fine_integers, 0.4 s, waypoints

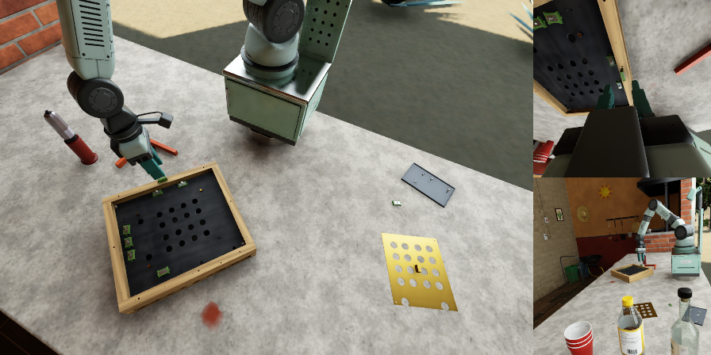R 395 -150 122, -4 19 -98, -65 -75 -12, 34. Camera 604 231 644, -51 -19 -84, -44 89 6
39480,-14998,12243,-27888,10232,1523,3422

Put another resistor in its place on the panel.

39199,-15340,12015,-22390,13669,1119,3002
